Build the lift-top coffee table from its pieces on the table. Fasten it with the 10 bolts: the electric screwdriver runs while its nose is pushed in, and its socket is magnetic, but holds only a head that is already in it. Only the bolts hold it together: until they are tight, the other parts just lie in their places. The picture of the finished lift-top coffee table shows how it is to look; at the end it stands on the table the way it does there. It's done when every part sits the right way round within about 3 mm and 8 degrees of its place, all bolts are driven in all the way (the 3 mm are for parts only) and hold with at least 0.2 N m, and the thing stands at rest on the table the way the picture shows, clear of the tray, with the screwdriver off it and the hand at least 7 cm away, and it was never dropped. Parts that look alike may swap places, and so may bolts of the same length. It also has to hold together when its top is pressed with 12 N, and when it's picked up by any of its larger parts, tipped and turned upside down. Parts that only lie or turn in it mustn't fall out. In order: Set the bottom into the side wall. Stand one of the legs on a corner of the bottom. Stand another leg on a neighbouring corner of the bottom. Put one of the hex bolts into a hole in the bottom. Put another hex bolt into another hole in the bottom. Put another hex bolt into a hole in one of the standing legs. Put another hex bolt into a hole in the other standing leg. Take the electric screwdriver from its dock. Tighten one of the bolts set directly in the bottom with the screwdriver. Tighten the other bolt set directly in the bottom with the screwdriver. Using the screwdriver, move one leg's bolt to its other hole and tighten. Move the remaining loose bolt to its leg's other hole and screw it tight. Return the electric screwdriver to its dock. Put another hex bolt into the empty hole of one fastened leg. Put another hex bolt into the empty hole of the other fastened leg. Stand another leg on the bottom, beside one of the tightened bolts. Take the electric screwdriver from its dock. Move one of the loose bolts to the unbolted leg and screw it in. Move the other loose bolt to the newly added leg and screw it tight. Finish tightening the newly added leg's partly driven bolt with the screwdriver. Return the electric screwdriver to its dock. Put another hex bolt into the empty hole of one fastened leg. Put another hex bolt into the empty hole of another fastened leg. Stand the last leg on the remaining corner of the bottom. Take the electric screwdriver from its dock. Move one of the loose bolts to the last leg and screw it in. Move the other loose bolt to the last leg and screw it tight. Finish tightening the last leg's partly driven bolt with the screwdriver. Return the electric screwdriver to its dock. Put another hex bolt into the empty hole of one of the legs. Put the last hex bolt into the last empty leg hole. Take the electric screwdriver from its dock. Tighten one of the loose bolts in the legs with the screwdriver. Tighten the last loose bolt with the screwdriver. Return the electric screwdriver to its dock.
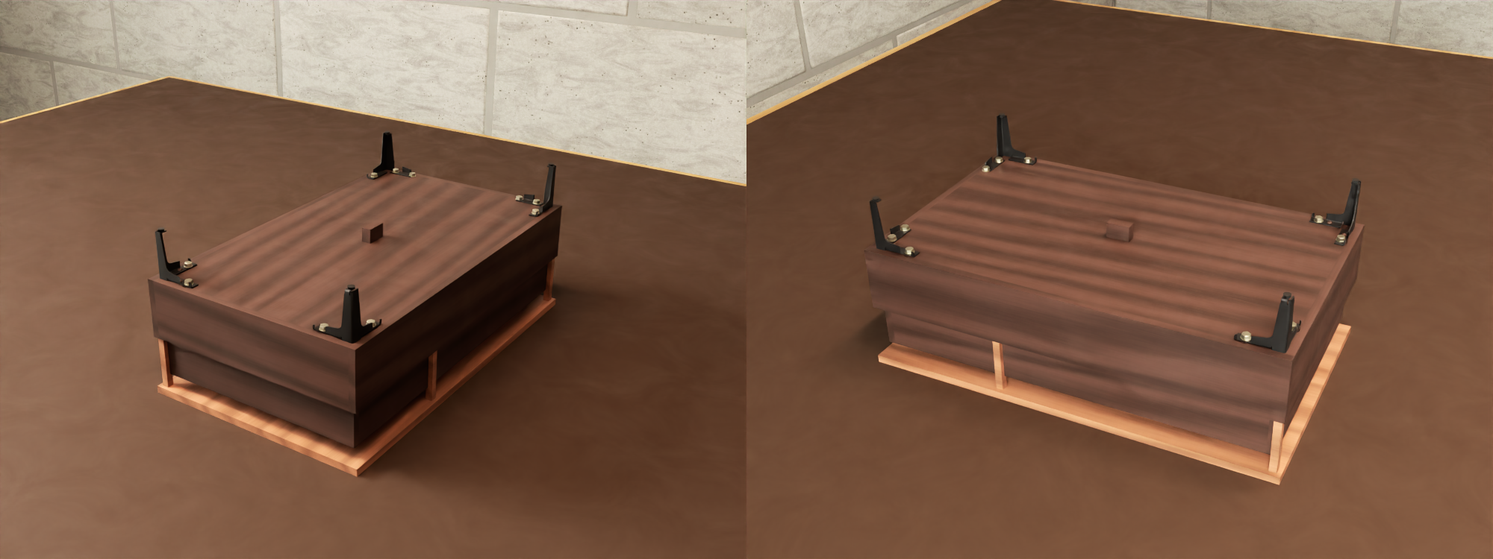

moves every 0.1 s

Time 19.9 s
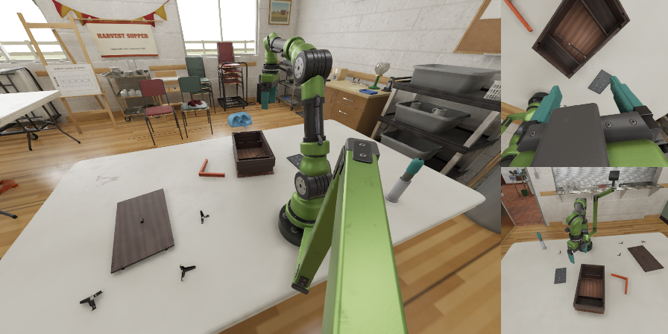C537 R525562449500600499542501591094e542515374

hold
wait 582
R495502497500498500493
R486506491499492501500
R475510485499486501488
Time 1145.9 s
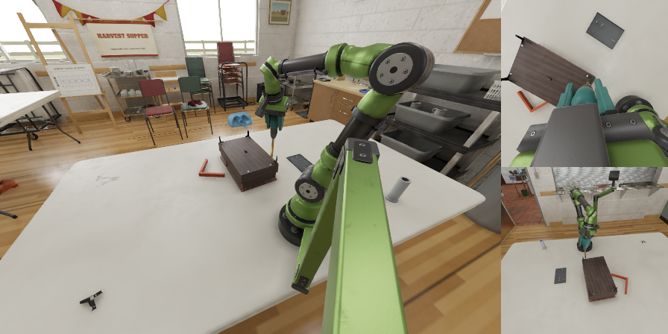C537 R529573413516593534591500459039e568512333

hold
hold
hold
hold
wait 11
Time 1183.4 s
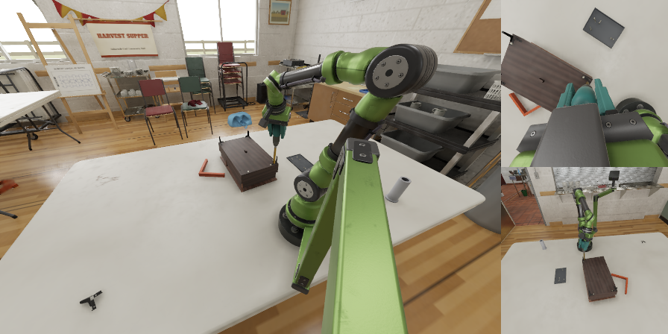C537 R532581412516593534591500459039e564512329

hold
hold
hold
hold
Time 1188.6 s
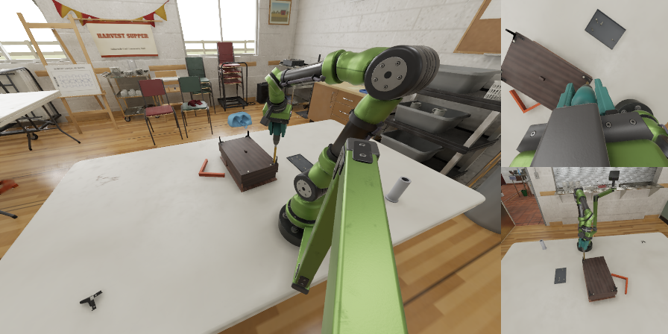C537 R532580412514593535593500462039e563512327

hold
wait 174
R500498500
R499489500
R498481501501500500500
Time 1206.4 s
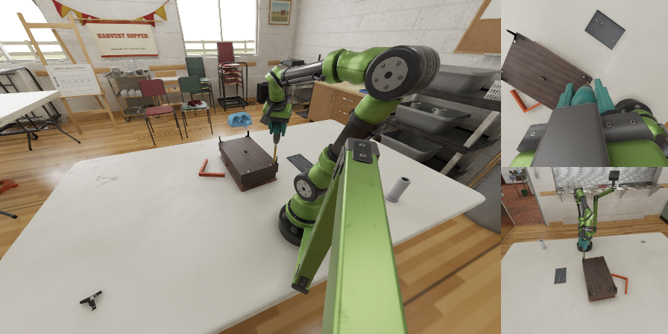C537 R532578412514593535593500462039e563512326

R497482507505499499500
R495489514508498498500
R494498516502499499500
R494505514494501501500
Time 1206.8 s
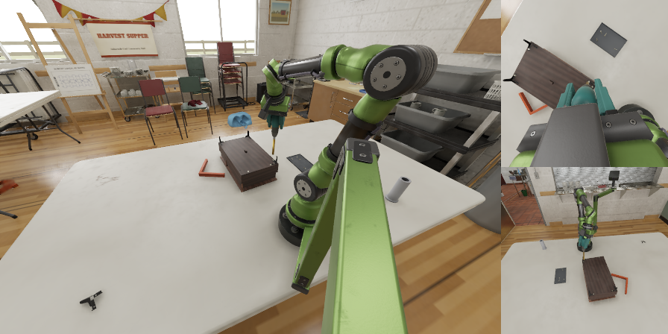C537 R530573417515590540593501464039e562511328

R496505509494502502500
hold
R500499500500500500500
hold
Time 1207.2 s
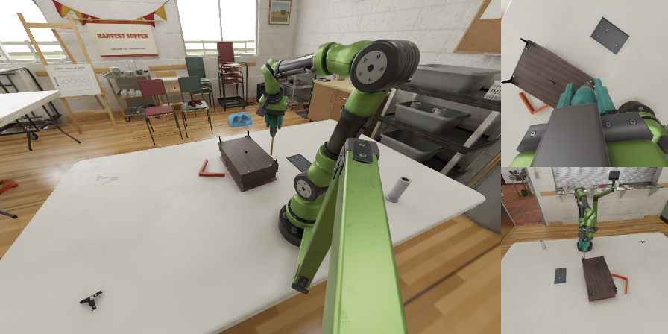C537 R529574419514593535592500462039e559510332

hold
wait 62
R502502499
R506506497
R508509497
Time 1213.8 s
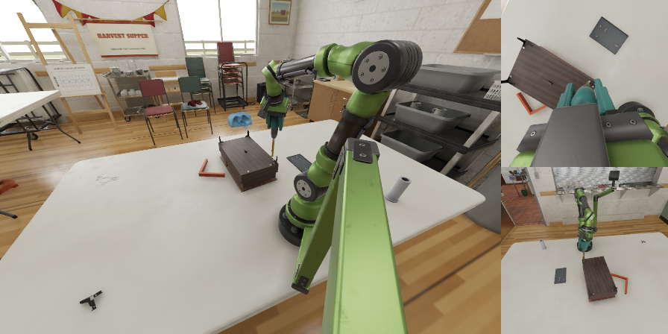C537 R530576418514593535593500462039e560510332

R506510498
R503509499
hold
hold
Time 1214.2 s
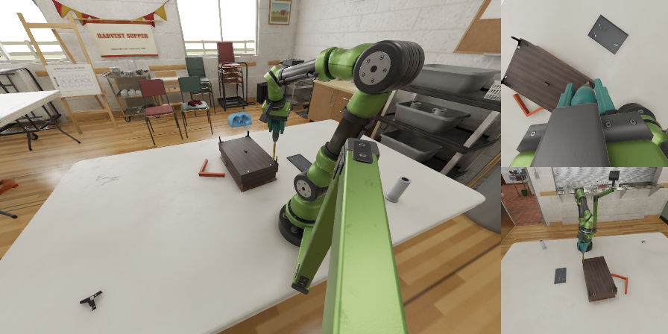C537 R532579418514593535593500462039e560511331

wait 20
R500500499
R500501499
R500502500
hold
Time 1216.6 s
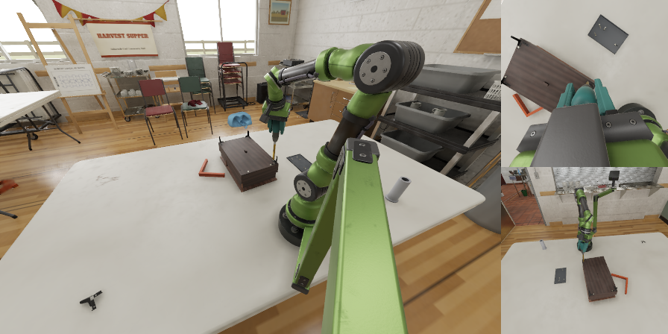C537 R532580418514593535593500462039e560511331

R500501500
R500502500
hold
R500503500
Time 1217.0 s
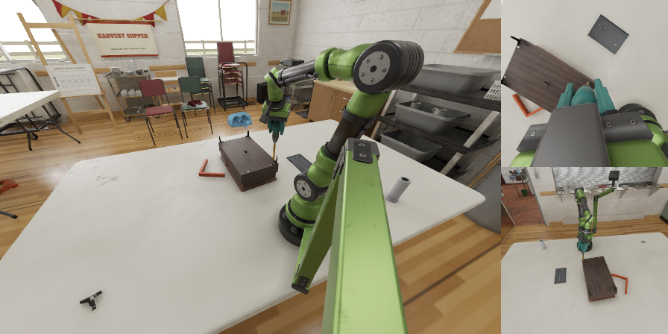C537 R532580418514593535593500462039e560510331

hold
hold
R500503499
hold
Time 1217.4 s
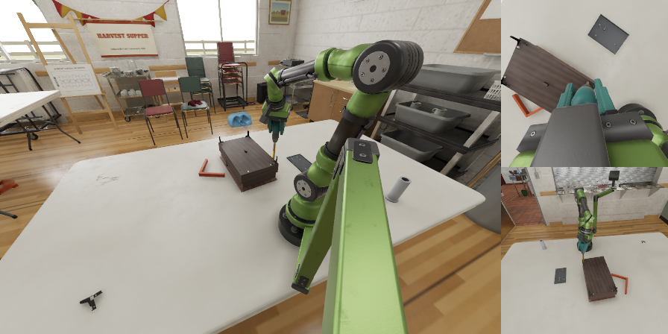C537 R532580418514593535593500462039e560510331

hold
R500503500
R500504500
hold
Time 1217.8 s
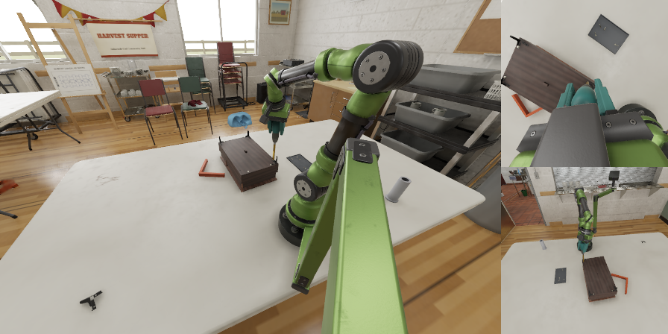C537 R532580418514593535593500462039e560510331

R501503499
hold
hold
R500503500
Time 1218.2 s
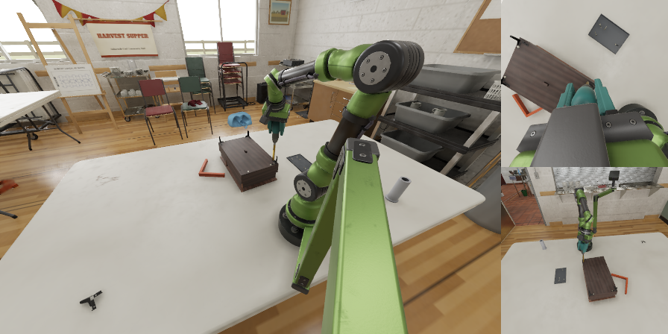C537 R532581418514593535593500462039e560510331

hold
R500503500
hold
R501504499
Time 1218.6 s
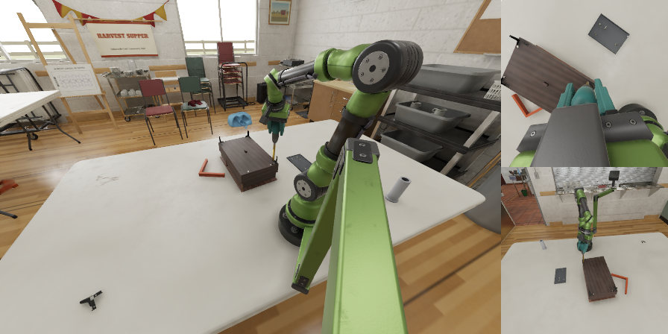C537 R532581418514593535593500462039e560510331

hold
hold
hold
hold
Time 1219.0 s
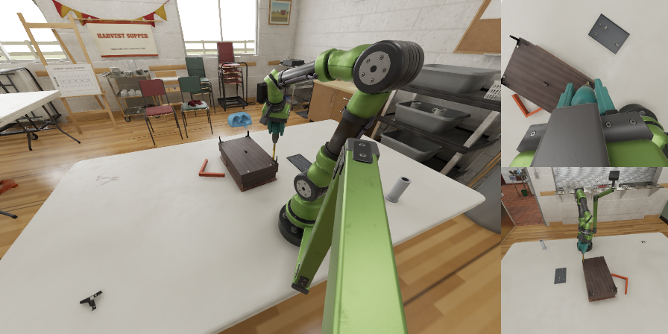C537 R532581418514592535593500462039e560510331

hold
hold
hold
hold
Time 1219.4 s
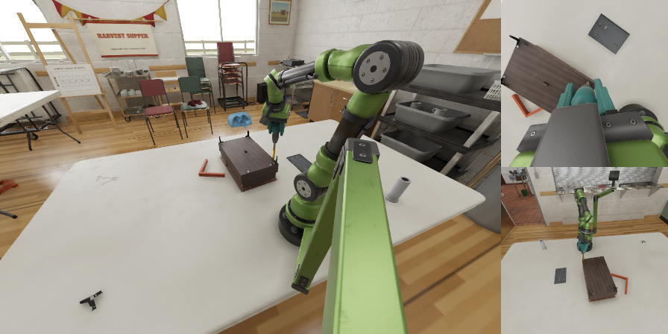C537 R532581418514592535593500462039e560510331

hold
hold
R500503500
hold
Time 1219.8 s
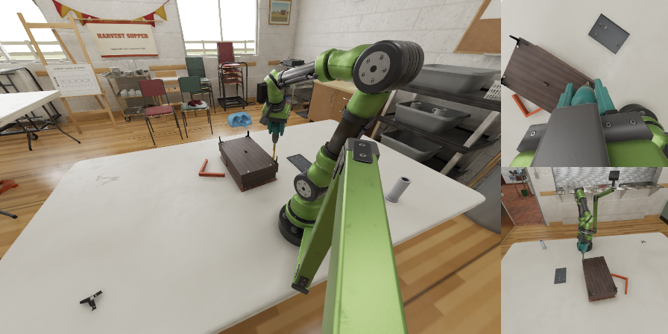C537 R532581418514593535593500462039e560510331

hold
hold
R501504500
hold
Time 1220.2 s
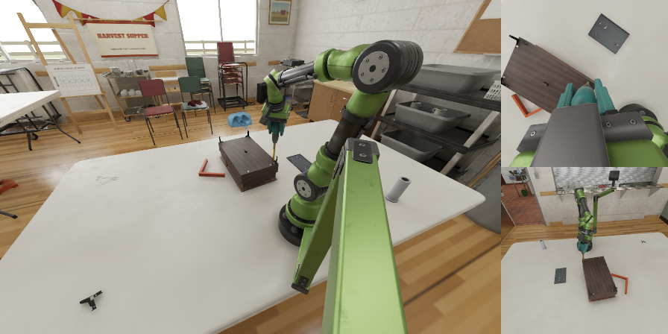C537 R532581418514593535593500462039e560510331

hold
hold
hold
hold
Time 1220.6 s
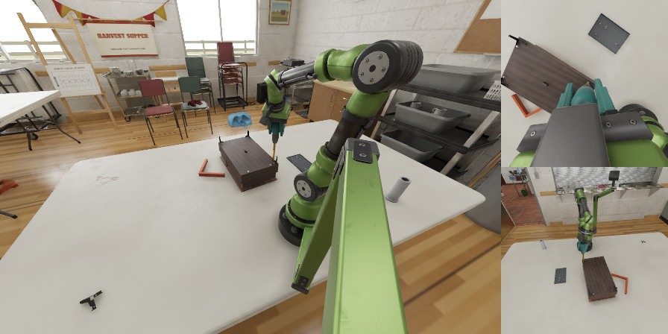C537 R532582418514593535593500462039e560510331

hold
hold
hold
R500503499
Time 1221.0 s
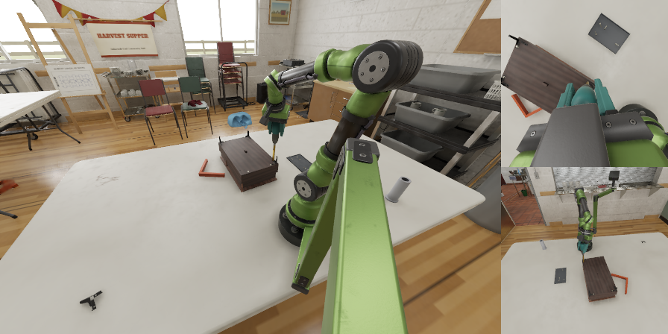C537 R532582418514593535593500462039e560510331

hold
hold
R501504500
hold
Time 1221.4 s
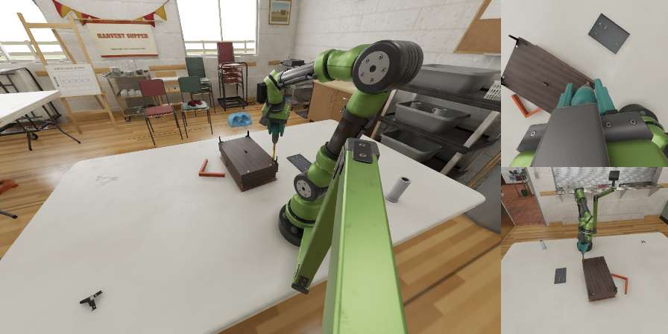C537 R532582418514593535593500462039e560510331

hold
hold
hold
hold
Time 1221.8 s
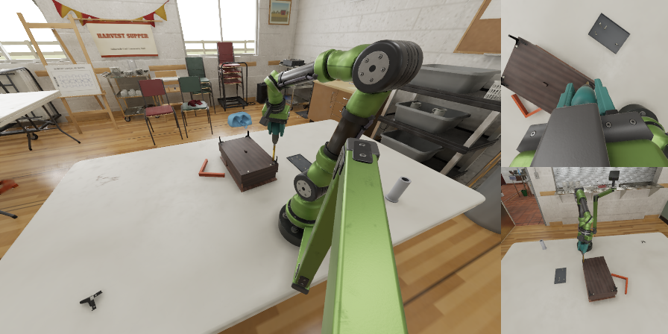C537 R532582418514593535593500462039e560510332

hold
hold
hold
hold
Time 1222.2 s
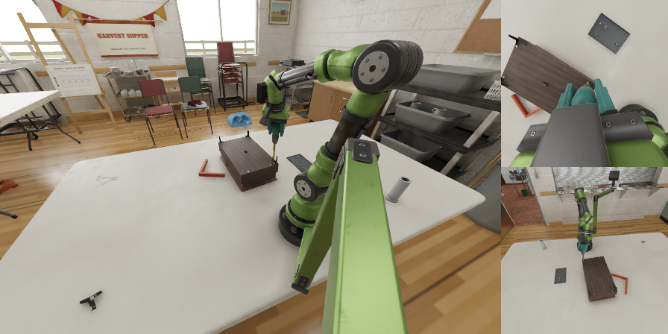C537 R532582418514593535593500462039e560510331

hold
hold
R500504499
hold
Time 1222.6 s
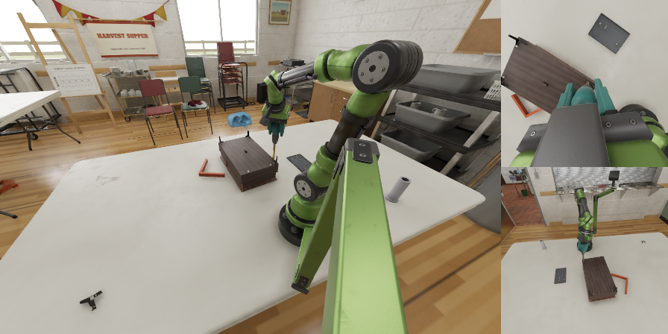C537 R532582418514593535593500462039e560510332

hold
hold
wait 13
R501503500
R501501500
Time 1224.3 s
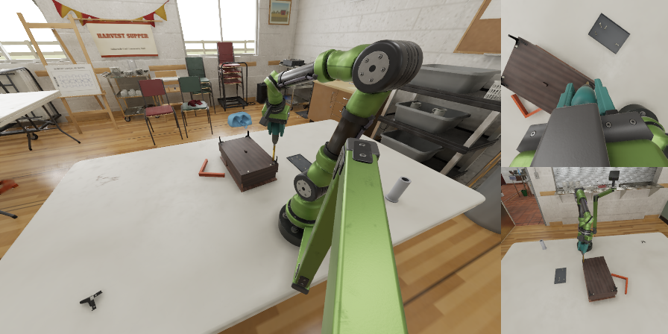C537 R532582418514593535593500462039e560510332

R501500500
R500500500500496500500
R500500500500494500500
R500499500500497499500
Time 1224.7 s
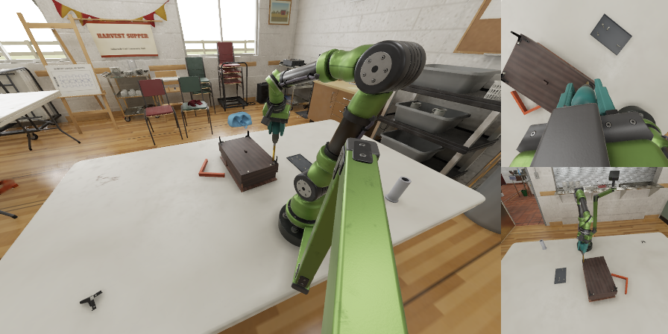C537 R532581418512593536594501467039e560511331

R500499500500501499500
R500498500
R500497499
R500496499
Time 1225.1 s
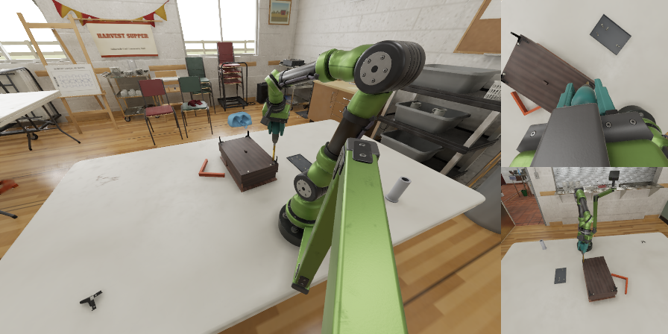C537 R532581418513592536594500466039e560511331

R500495500
R500496500
R501497500
hold
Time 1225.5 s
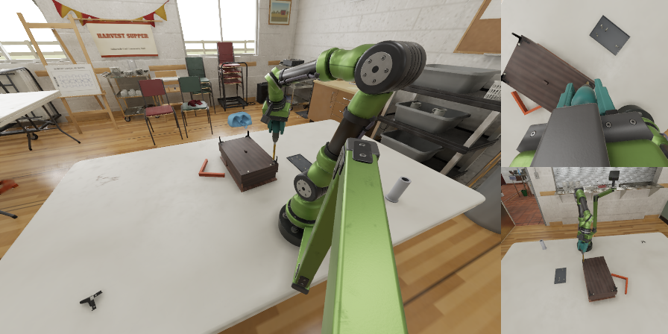C537 R532580418513592536594500466039e560511331

hold
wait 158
R500498499
R500489499
R502479499
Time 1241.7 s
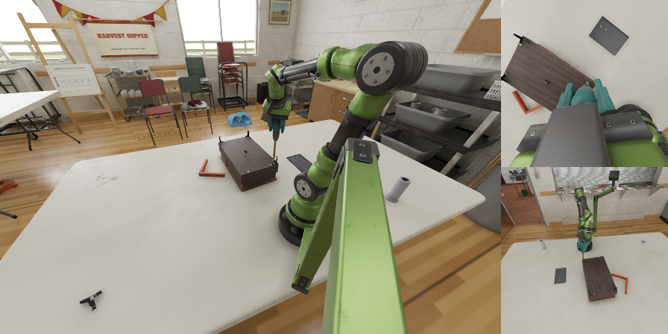C537 R532577418513593536594500466039e561511330

R512476500502501500500
R524478500504503499500
R538483501506505499500
R547487501507506498500
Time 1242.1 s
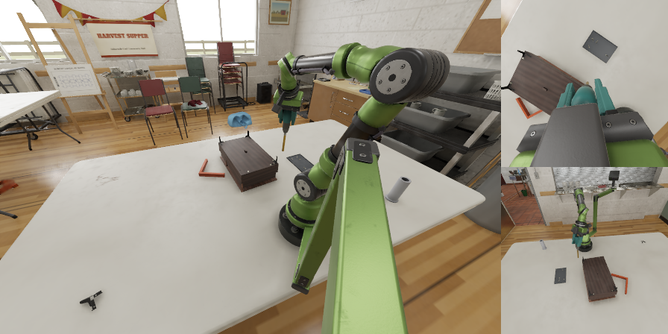C537 R542569418515590540593501462039e564513324

R552491500507506498500
R553492498506506498500
R553494497505507499500
R552495496505508499500
